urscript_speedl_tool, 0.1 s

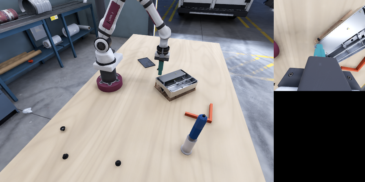R 145 485 720, 1 100 0, 96 -1 -29, 0. Camera 591, 0 66 75, 100 0 0

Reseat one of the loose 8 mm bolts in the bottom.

speedl(in_tool([0.001, -0.005, 0.023, 0.00, 0.00, 0.00]), a=5)
rq_move(255)
